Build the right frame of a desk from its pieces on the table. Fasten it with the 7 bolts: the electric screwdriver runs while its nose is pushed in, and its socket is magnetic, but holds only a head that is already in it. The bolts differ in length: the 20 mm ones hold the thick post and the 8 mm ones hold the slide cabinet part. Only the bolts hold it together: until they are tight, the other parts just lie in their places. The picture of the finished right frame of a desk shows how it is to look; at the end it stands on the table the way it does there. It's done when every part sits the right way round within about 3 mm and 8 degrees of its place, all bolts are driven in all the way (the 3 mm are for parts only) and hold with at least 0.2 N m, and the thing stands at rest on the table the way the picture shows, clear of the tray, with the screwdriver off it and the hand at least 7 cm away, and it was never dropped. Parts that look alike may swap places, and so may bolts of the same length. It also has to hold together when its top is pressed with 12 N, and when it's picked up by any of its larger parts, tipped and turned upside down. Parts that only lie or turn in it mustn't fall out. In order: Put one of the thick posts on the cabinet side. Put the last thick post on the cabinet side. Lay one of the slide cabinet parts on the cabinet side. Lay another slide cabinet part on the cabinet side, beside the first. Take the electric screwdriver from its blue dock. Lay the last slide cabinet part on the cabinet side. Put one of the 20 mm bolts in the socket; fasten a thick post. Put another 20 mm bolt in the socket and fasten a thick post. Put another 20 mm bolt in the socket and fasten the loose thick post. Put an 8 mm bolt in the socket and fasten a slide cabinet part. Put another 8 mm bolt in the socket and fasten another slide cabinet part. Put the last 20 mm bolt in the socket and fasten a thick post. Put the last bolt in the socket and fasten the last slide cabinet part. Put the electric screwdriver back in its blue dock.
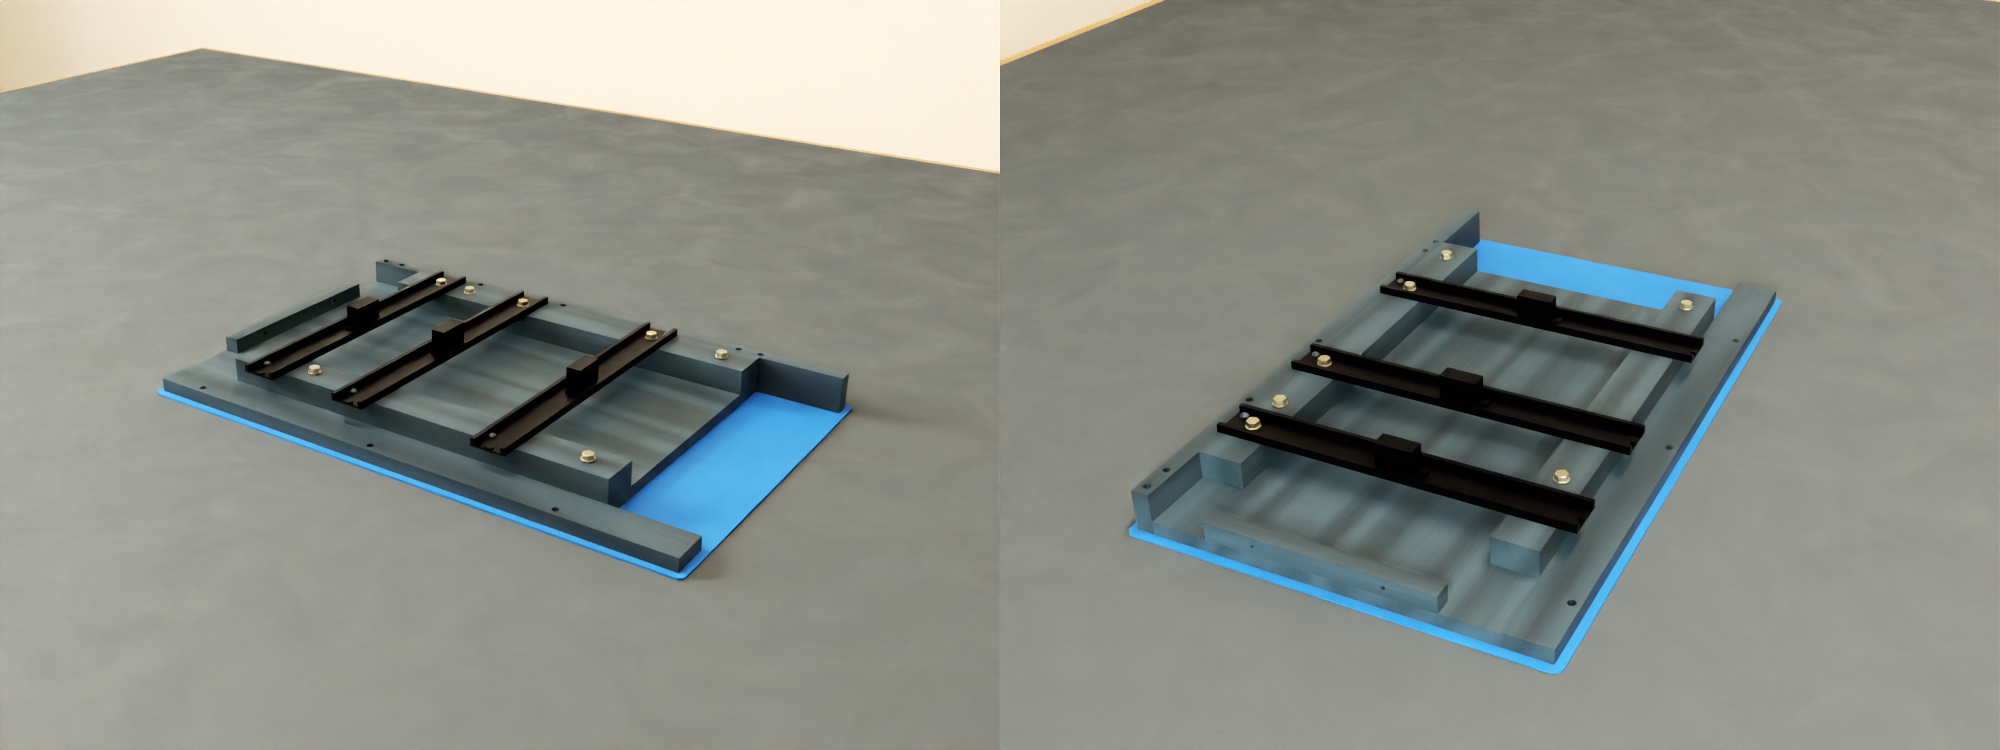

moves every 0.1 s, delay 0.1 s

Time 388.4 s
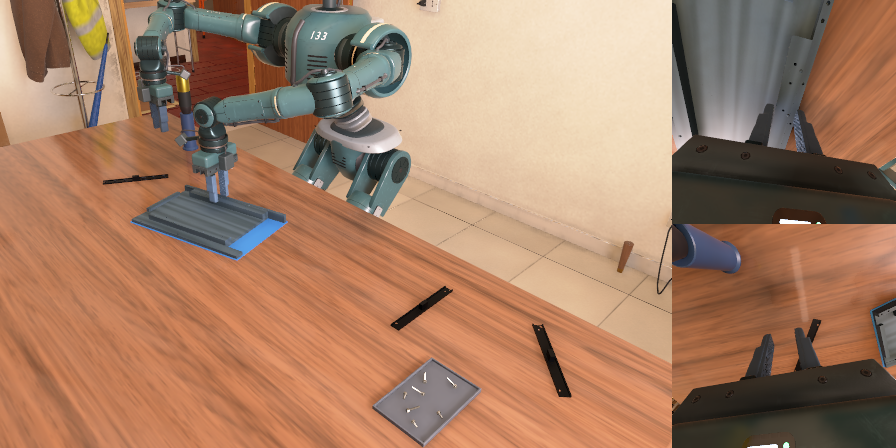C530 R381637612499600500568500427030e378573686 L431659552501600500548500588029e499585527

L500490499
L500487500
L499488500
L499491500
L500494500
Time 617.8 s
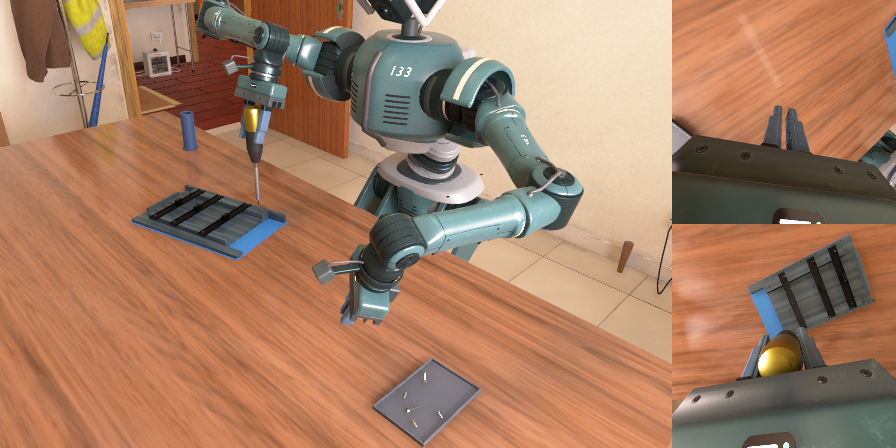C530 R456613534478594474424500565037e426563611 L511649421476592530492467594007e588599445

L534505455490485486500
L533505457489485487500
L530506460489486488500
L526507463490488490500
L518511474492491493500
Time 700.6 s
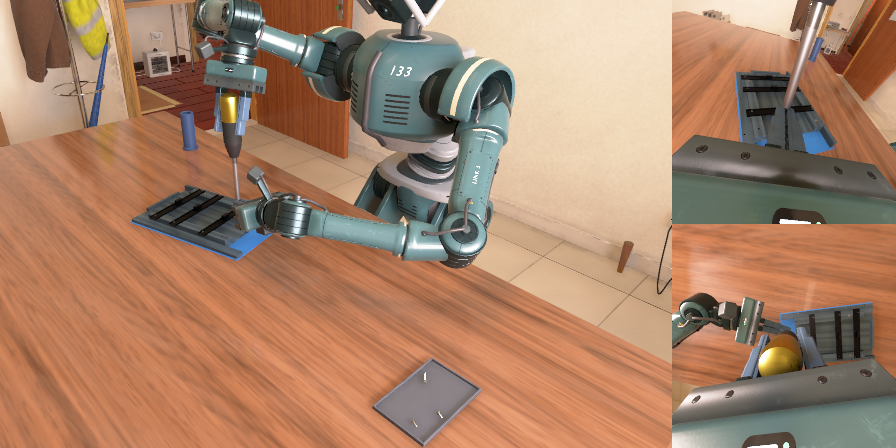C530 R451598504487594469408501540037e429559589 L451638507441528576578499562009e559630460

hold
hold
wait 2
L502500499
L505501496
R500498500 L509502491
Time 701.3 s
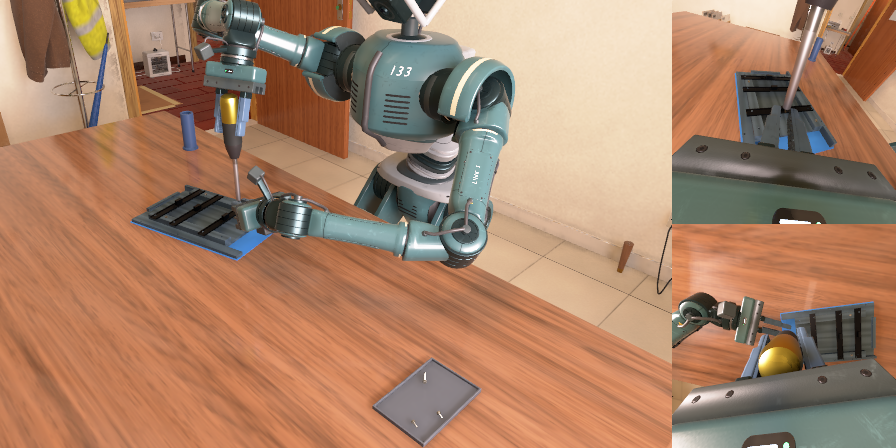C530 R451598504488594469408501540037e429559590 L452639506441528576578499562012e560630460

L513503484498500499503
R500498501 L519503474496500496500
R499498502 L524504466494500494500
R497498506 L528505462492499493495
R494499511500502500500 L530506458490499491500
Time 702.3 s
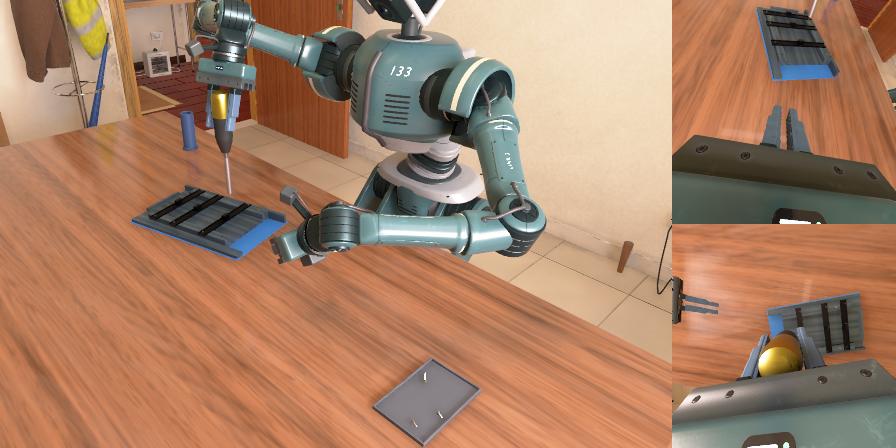C530 R442600517485594470411501546037e426563604 L479644466451562561576497565009e580614449

R478507531501505500500 L531505454490500490500e511480494
R479507530501505500500 L531505453490499490500
R479508529500505500500 L531505455489499490500
R478509531500506500500 L532505455489499490500
R478508532500505500500 L531505457489499490500
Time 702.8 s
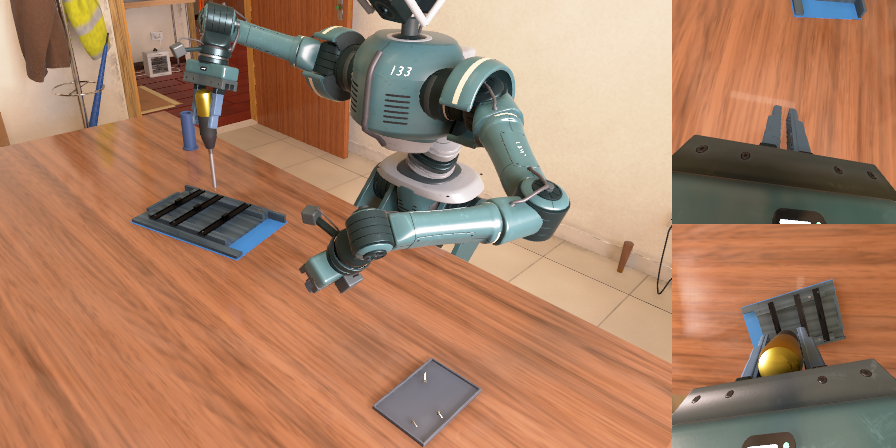C530 R430605534482594472417501555037e426569622 L496647441464581546574496567009e586605446

R479507532500505500500 L531505456489499490500
R480506532500505500500 L531504455489499490500
R481506531500505500500 L531504454489499490500
R483508528501505500500 L531503453489499491500
R486510521501504500500 L530504453489499491500
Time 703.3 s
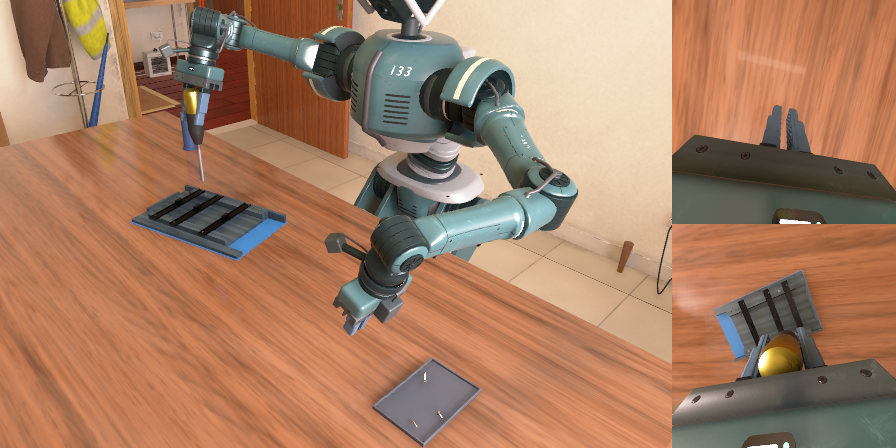C530 R419610551480594474422501563037e431577639 L513649416479594527572496569009e586600445

R489511515500503501500 L531505452488498490500
R493510509 L530504454488498490500
R497508505500501500500 L528504456489499491500
R499505502 L526507459490499492500
R500503500 L523511465491499493500
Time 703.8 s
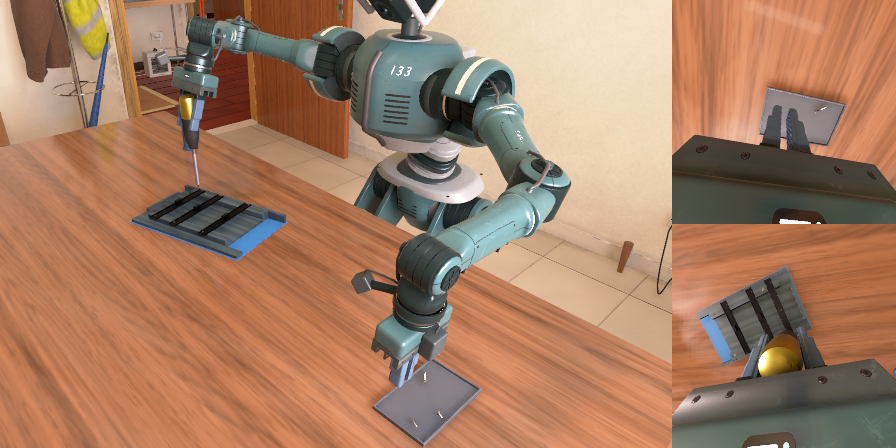C530 R415616556479594474424501565037e433580644 L530652390495600507570498572009e581597444

R501501500 L516513476493500495500
L508514486495500497500
L503512494
L501508498
L500504500
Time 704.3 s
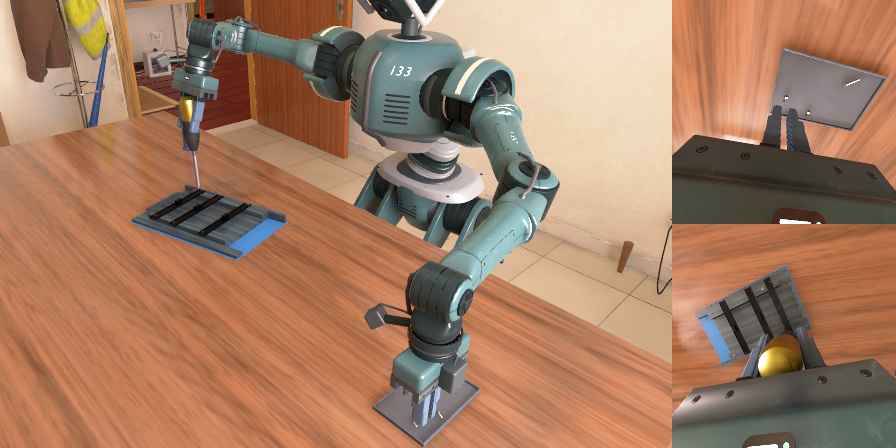C530 R416616556479594474424501565037e433580644 L535658383500600500569500572009e578598444

hold
hold
R500499500
hold
hold
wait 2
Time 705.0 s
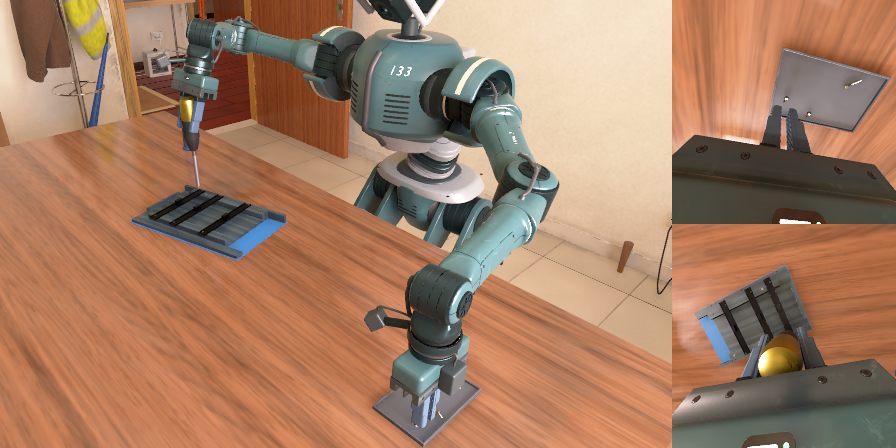C530 R415616556479594474424501565037e433580644 L534658383500600500569500572009e578598444

hold
hold
hold
hold
hold
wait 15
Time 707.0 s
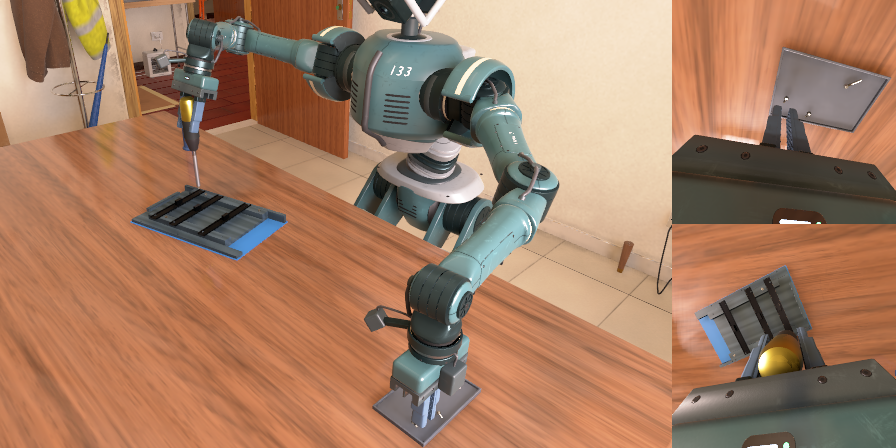C530 R415616556479594474424501565037e433580644 L534658383500600500569500572009e578598444

hold
hold
hold
hold
hold
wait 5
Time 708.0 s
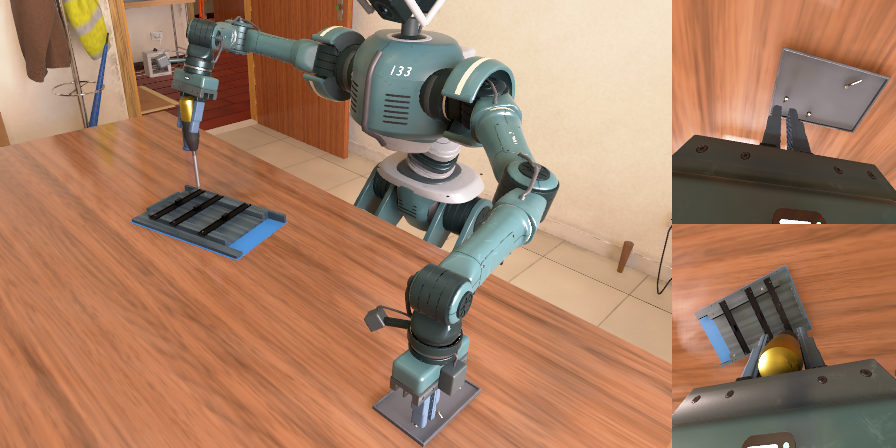C530 R415616556479594474424501565037e433580644 L534658383500600500569500572009e578598444

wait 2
R500500501
R500502501
R500504501
R500504501
R501503501
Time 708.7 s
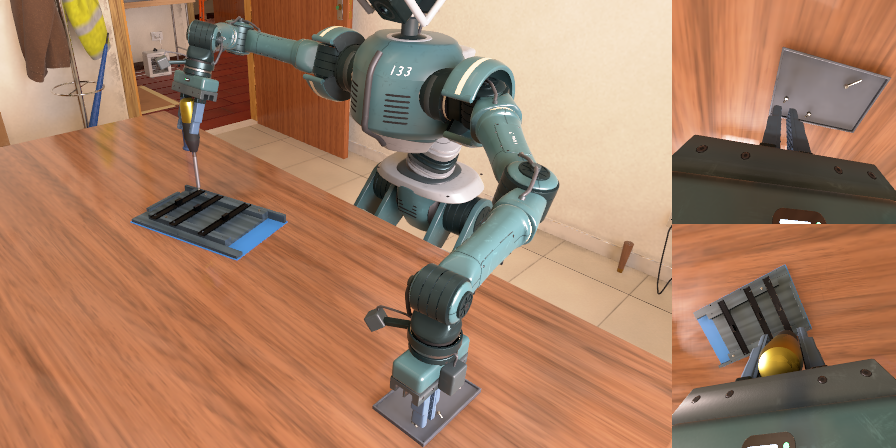C530 R415618557479594474424501565037e433580644 L534658383500600500569500572009e578598444

R501502501
hold
R500500500
R500501500
hold
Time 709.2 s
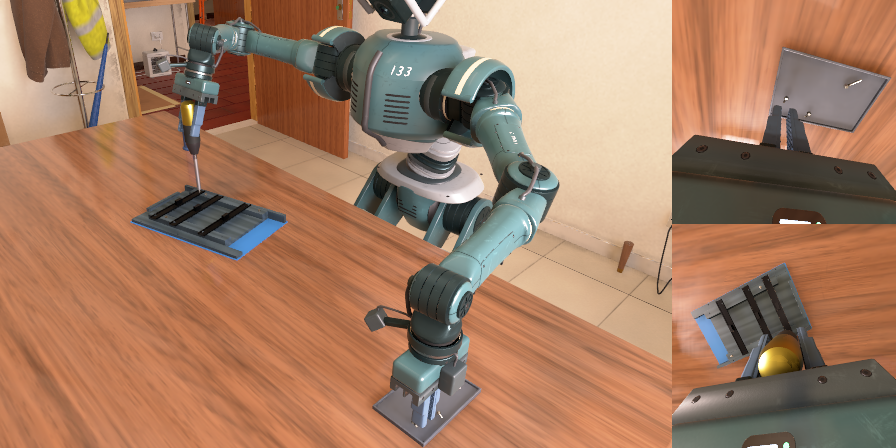C530 R415619557479594475424501565037e434581645 L534658383500600500569500572009e578598444

R500502499
hold
hold
hold
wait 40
R500501498
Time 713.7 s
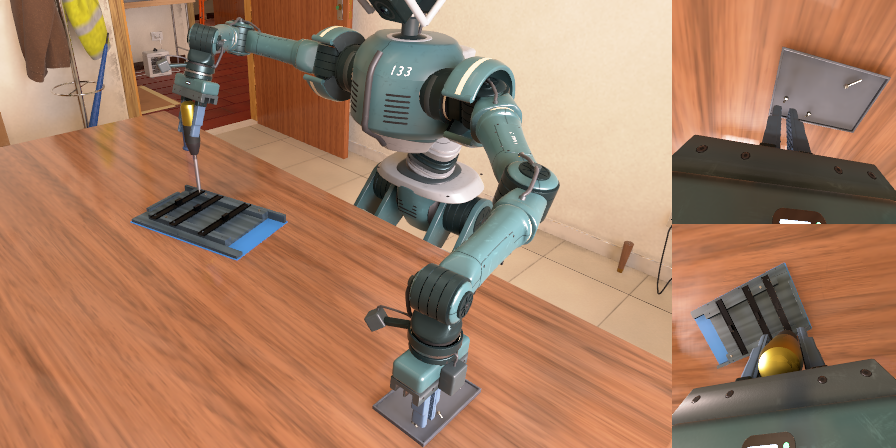C530 R415619557479594475424500565037e433581644 L534658383500600500569500572009e578598444

R499501497
R499501497
hold
hold
R500498500
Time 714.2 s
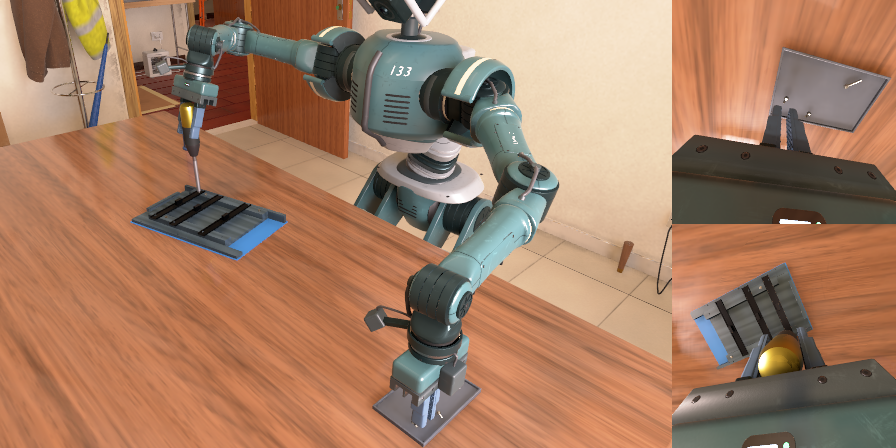C530 R415620556479595475424500565037e433581644 L534658383500600500569500572009e578598444

R500499502
R501499503
hold
hold
hold
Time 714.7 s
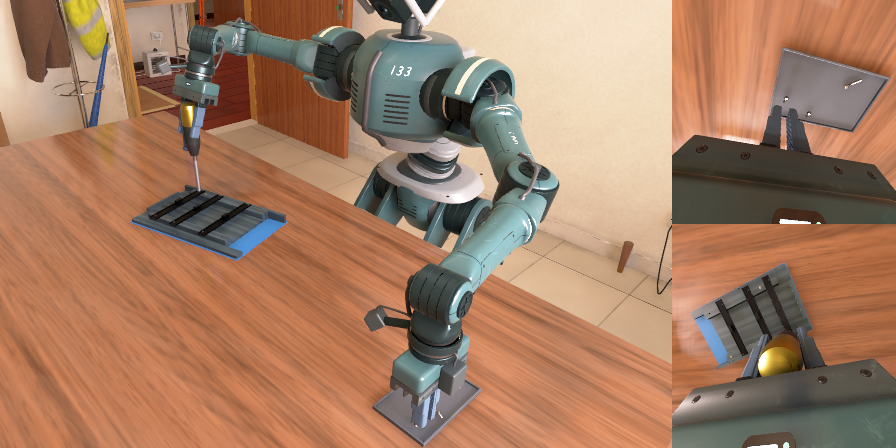C530 R415620557479594474424501565037e434581645 L534658383500600500569500572009e578598444

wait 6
R500502501
R500505501
R500506501
R500506500
hold
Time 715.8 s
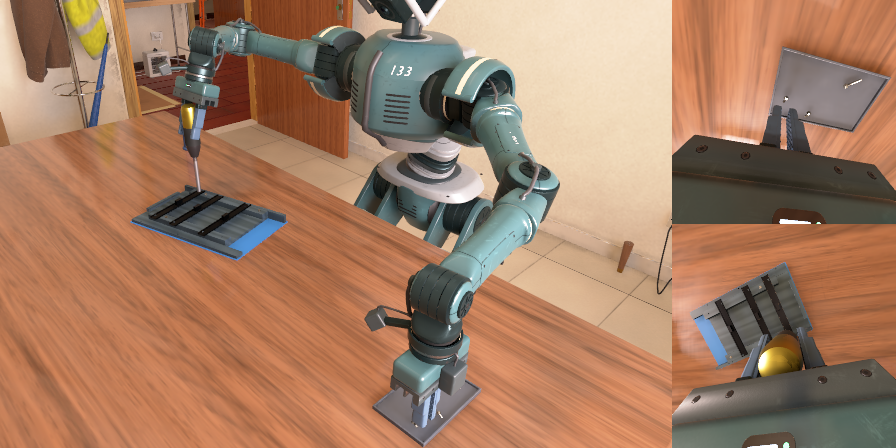C530 R415621557479594474424501565037e434581645 L534658383500600500569500572009e578598444

R500505500
hold
R500505501
hold
hold
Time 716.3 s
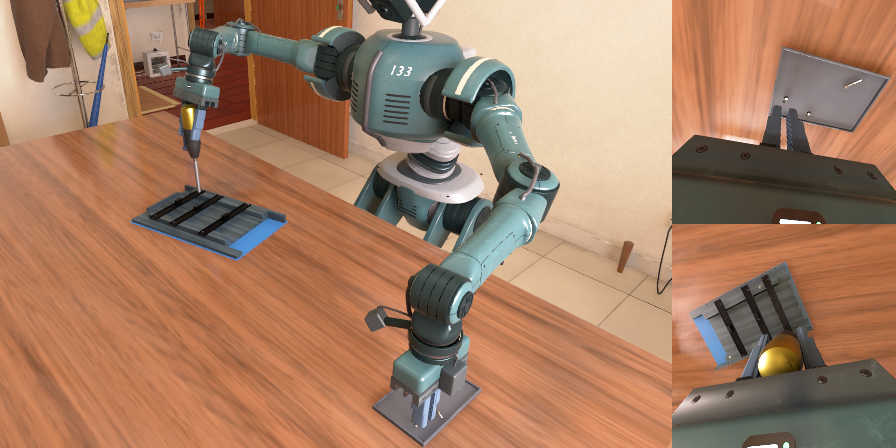C530 R416621557478594474424501565037e434581645 L534658383500600500569500572009e578598445

hold
hold
Re499508499
R499505501
hold
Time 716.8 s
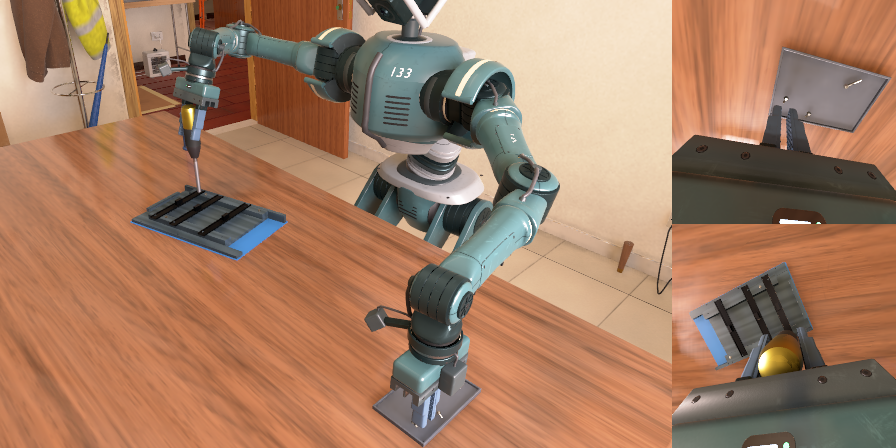C530 R415621557479594474424501565037e434583645 L534659383500600500569500572009e578599444

hold
R500505500
R500506500
hold
hold
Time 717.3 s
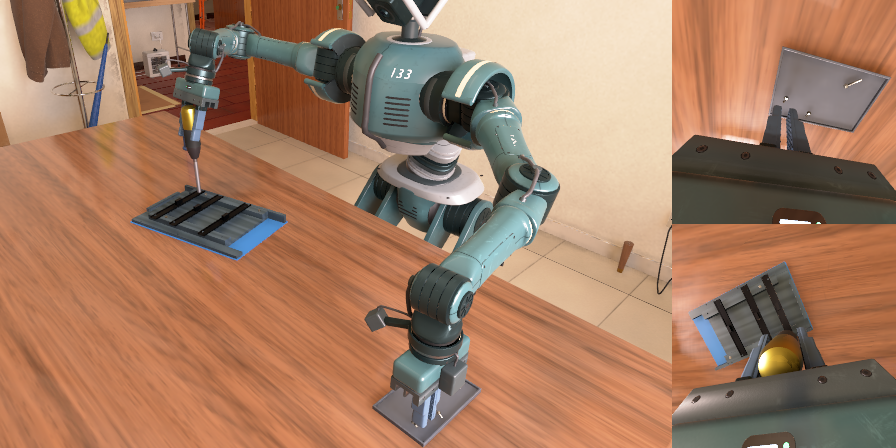C530 R416622557479594474424501565037e434583645 L534658383500600500569500572009e578599444

hold
hold
hold
R500506501
hold
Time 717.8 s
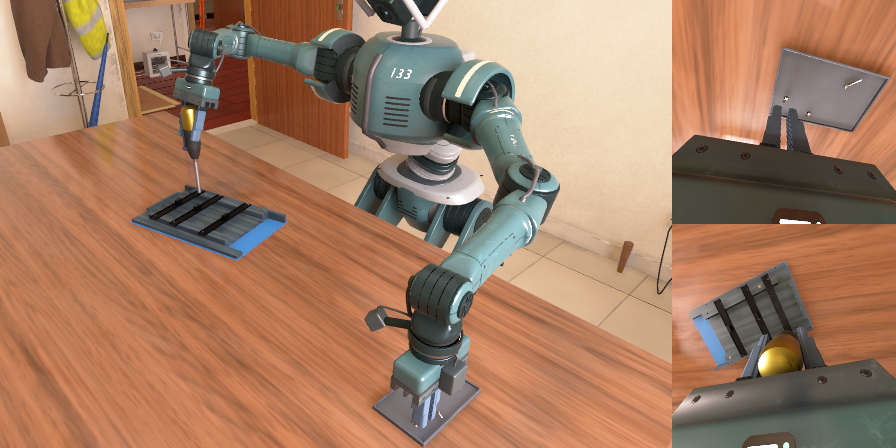C530 R416622557478594474424501565037e434583645 L534658383500600500569500572009e578599444

hold
hold
hold
hold
hold
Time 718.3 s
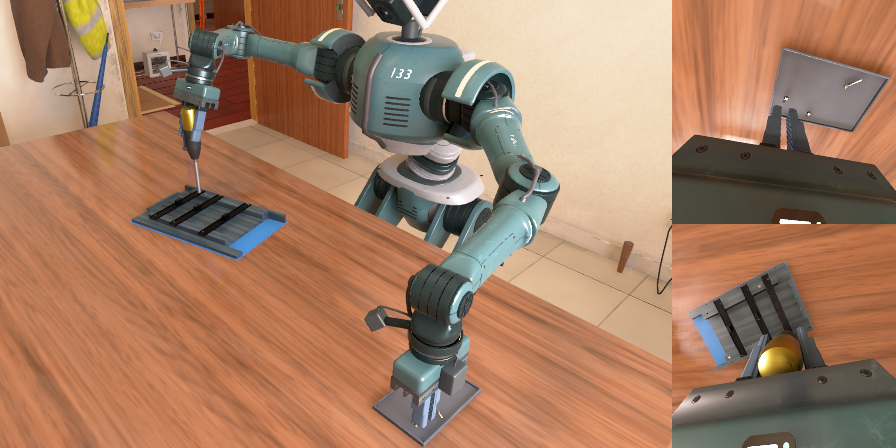C530 R416622557479594474424501564037e434583645 L534658383500600500569500572009e578599444

hold
R499506501
hold
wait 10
L499503500
L499506499
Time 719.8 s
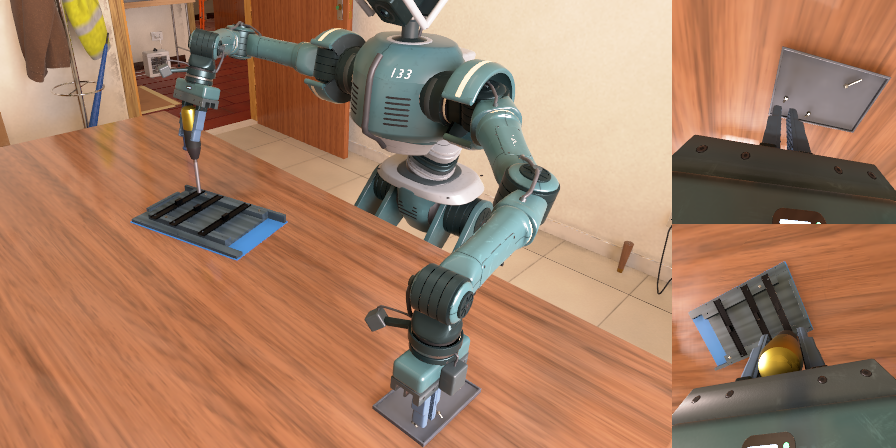C530 R416622557479594474424501565037e434583645 L534658383500600500569500572009e578599444

L499509499
L499511499501500500500
L498510500
L498507501
L499505500
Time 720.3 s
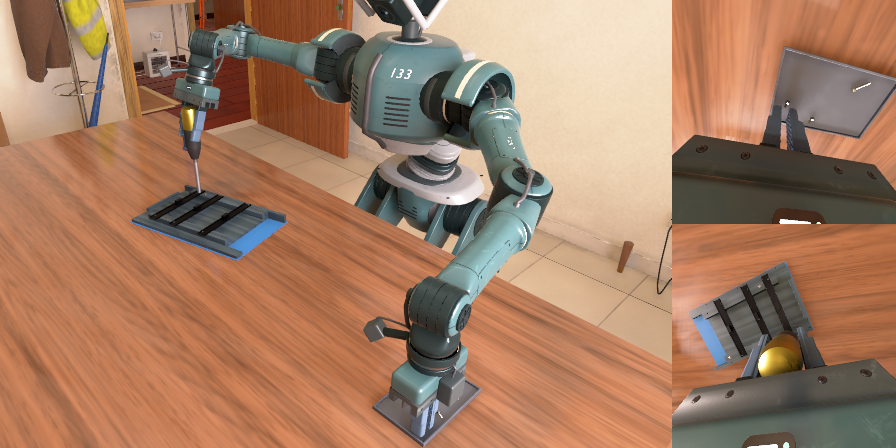C530 R416622557479594474424501565037e434583645 L534663383500600501569500572009e576601445

L500504499
hold
hold
L500503499500500500491
hold
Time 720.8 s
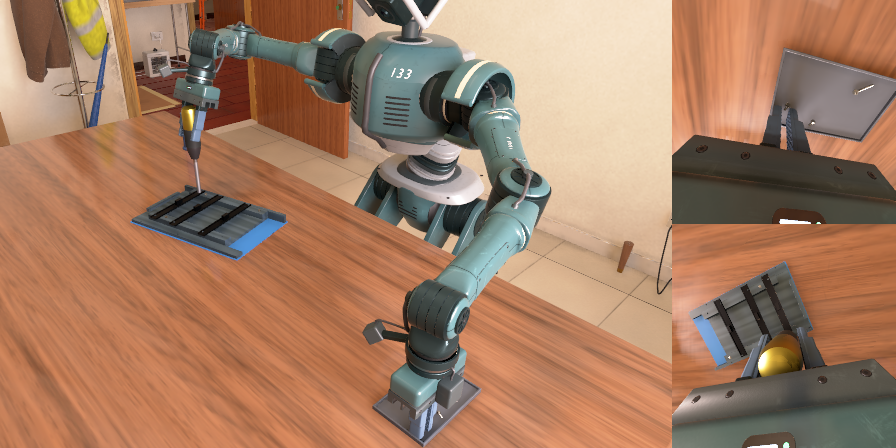C530 R416622557479594473424501565037e434583645 L534664383500600500570500572008e576601445

hold
hold
L500503500
hold
hold
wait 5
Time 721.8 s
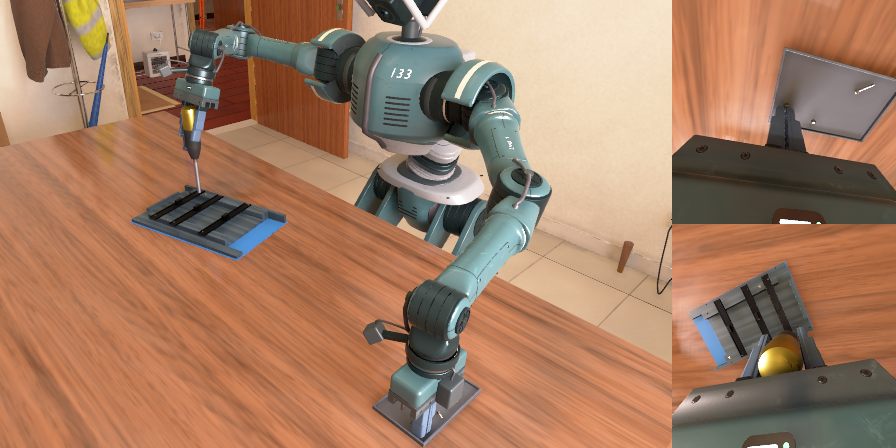C530 R416622557479594474424501565037e434583645 L534664383500600500569500572002e576601445

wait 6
R500505500 L500502500
R500503500 L501500500
R500499500 L501493500
R500495501 L500482501
R500494501 L499475501
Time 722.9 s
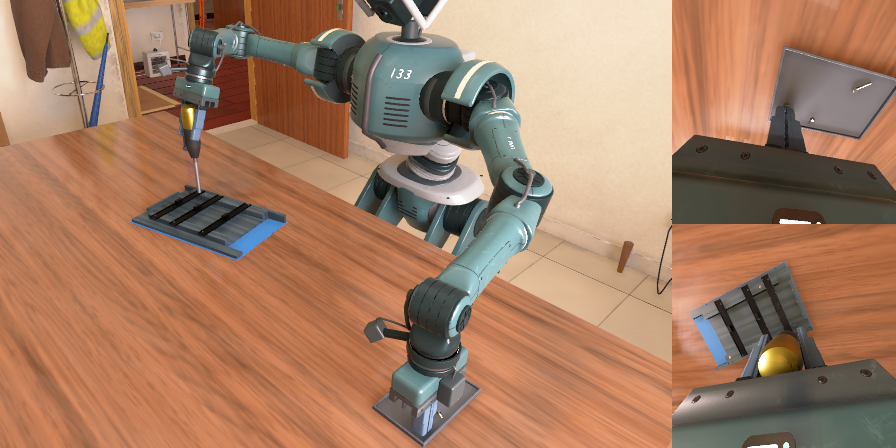C530 R415621557479594474424501565037e434583645 L534660383500600500569500572002e577600445

R500493501 L499475501
R501493500 L499482500
L500493500
R500499500
hold
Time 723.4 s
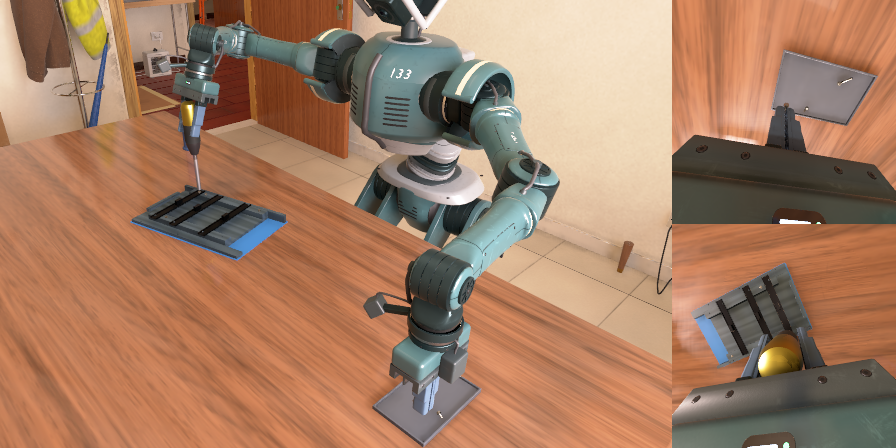C530 R416619557479594474424500565037e433583644 L534653383500600501569500572002e578597444

hold
hold
hold
L500500500
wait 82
R500497500 L499500502
R501494499500501500500 L495499508501500501500
R501490497500503500500 L489499516504501503500
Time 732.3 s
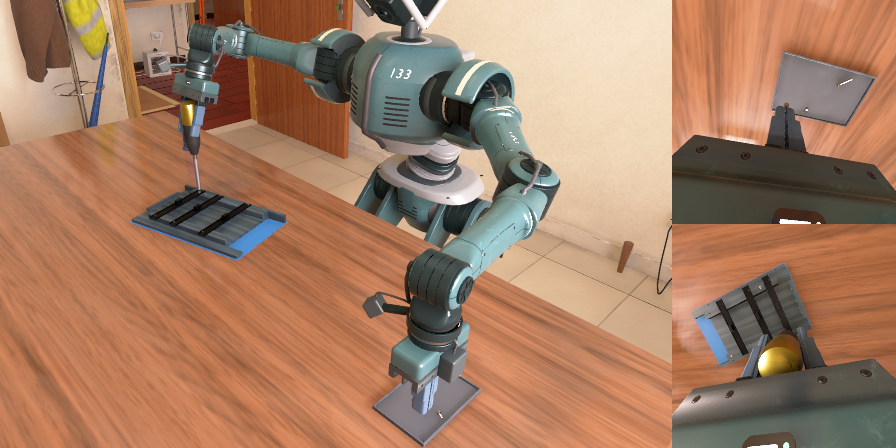C530 R416618557479594475424501566037e433583644 L533653385499600501570500572002e579597444

R502484496500505500500 L482499527507501505500
R503478494500507500500 L476498536508501507500
R505472493500509500500 L472497543510501508500
R507470492500510500500 L470497546511501509500
R508469489500511500500 L468498547511501509500
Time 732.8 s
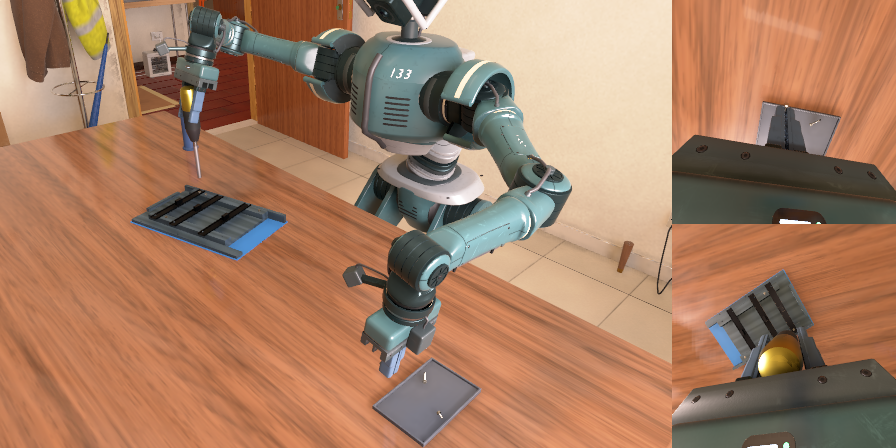C530 R418606553475594478435501576037e430578637 L519651405487598517571498570002e584600445

R510472486500511500500 L469498546511501509500
R512476482500512500500e494480473 L468496546511502510500
R515482478500512500500 L468494546511502510500
R518488474500513500500 L467494547511501510500
R521494471500513500500 L467496547511501509500
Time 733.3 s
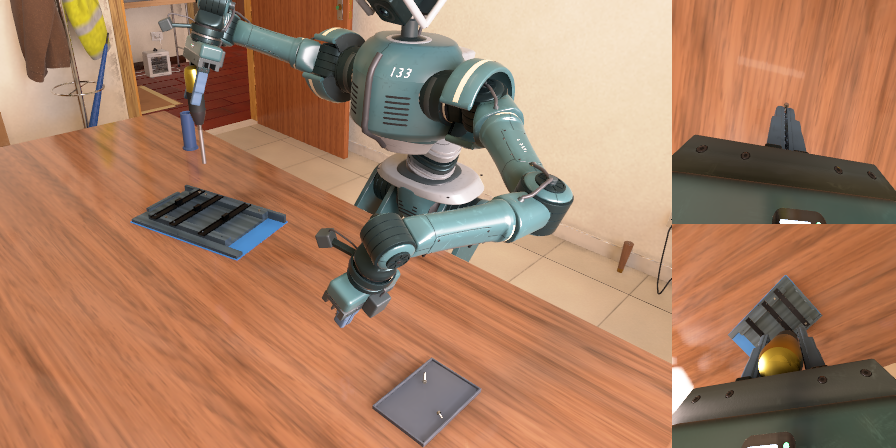C530 R425595542471595485454500589037e426568620 L502649431471589536574496568002e585605446

R522497470500512499500e501483462 L469496546511501509500
R522497470500512499500e505477463 L470495546511501510500
R522497471500513500500e508477463 L470494546511501510500
R522497471500513501500e510478463 L469494546510501510500
R522498471500513500500e514477465 L469494547510501510500
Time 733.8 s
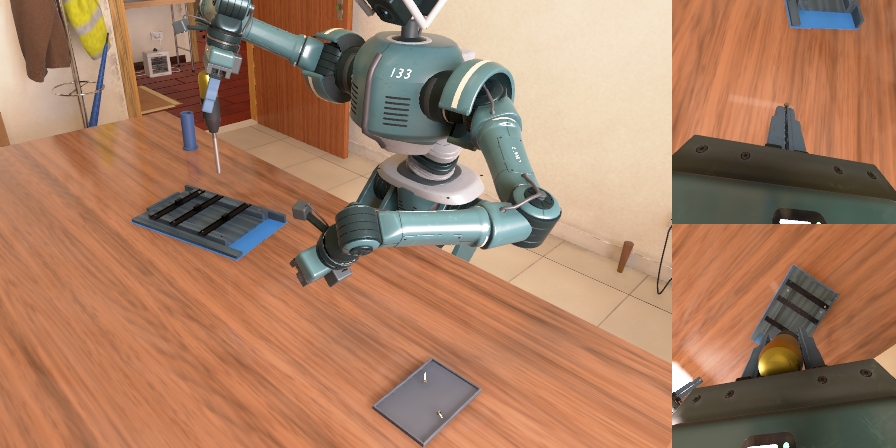C530 R436594525469595493477500597037e429557599 L485646457458573553576496565002e581612447

R521497471499513500500 L470493546510501510500
R520497473499512501500 L471494545510501510500
R518497475500511501500e515490468 L469494546511501510500
R515498479500509500500 L468494545511501510500
R511498484499507500500e514489482 L468493544510500510500
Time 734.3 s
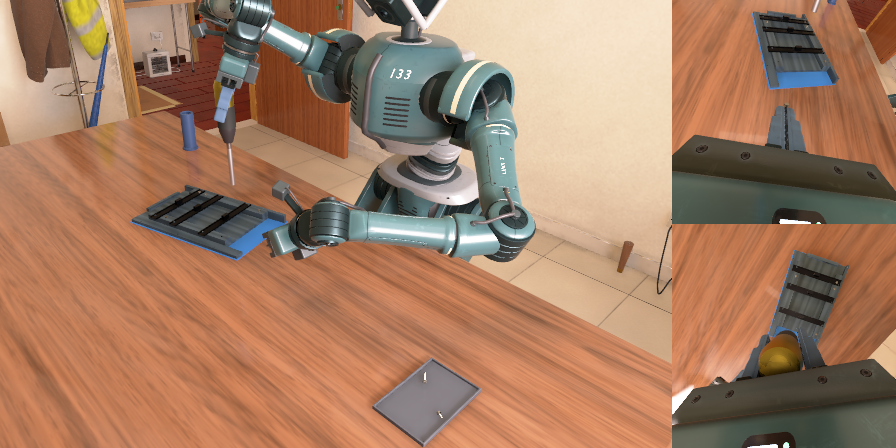C530 R446593511467594500500500600037e437550581 L468643482448552567578497563002e572622451

R507498489500505501500e512487489 L469494544510500510500
R505497493 L472496541509500509500
L475496538509500508500
L479495531507500507500
L485496522505500505500
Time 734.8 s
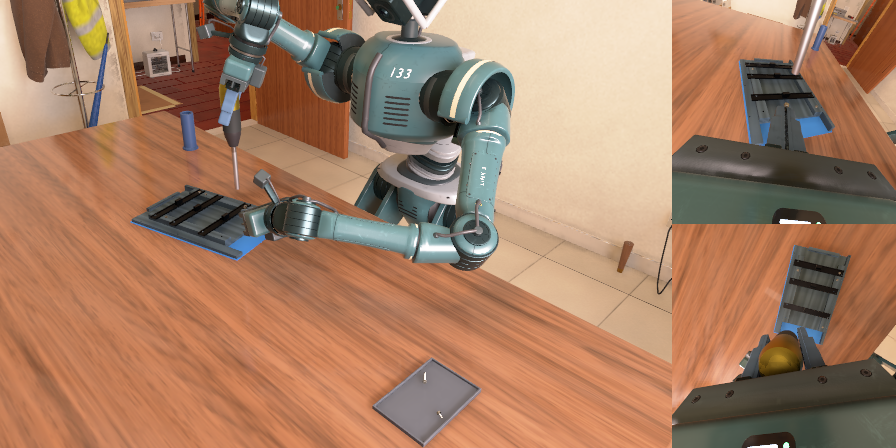C530 R448592507466594501504500600037e440546577 L454640504441531575578498562002e561631459

L491498513503500503500
L497499506
hold
hold
L500500500
hold
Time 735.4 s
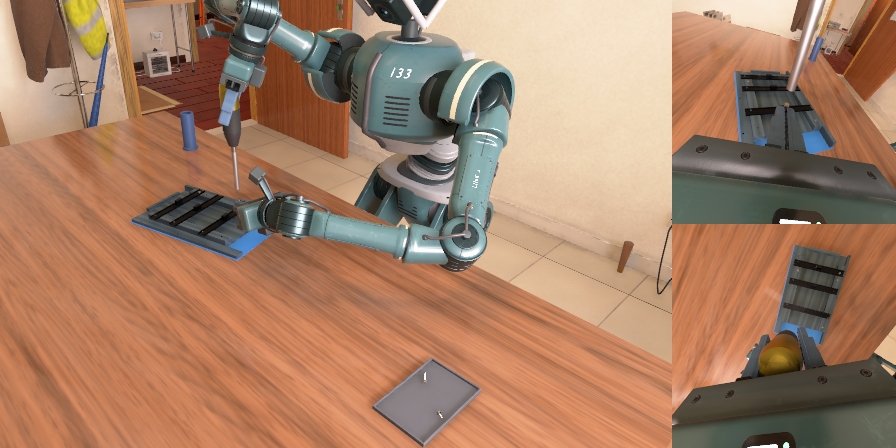C530 R448592507466594501504500600037e440547577 L451639508440528575578499562002e559633461

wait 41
R501502500
R501508500
R501510499500501500500e500502500
R501508500
R501505500
